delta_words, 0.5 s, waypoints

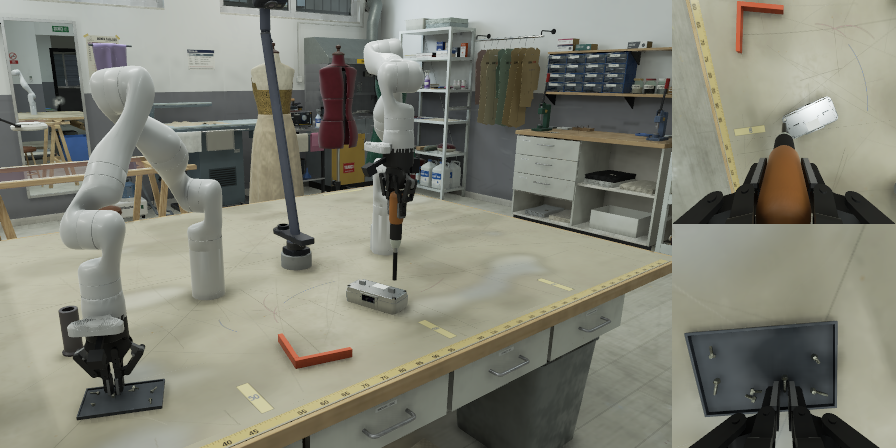R -429 569 917, -1 100 4, -99 0 -17, 8. L 151 311 1290, 0 100 -2, -46 1 89, 36. Camera 599, 0 27 96, 100 0 0

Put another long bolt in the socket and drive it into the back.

R down 3 open 1 L up 1 close 16
